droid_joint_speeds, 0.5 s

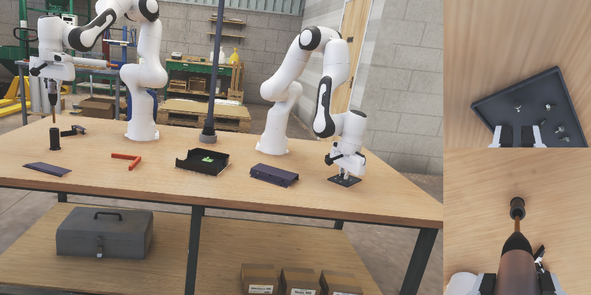R joints -15 -17 -29 142 -10 53 -25, 372 -676 284, 0 0 -100, -22 -97 0, 37. L joints -35 22 -1 144 1 14 71, 434 623 37, 0 0 -100, -95 -30 0, 8. Camera 1781 46 527, -95 2 -30, -1 99 10

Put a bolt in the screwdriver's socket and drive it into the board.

[0.00, 0.00, 0.00, 0.00, 0.00, 0.00, 0.00, 0.66, 0.03, 0.04, -0.02, 0.00, 0.04, -0.04, 0.08, 0.89]
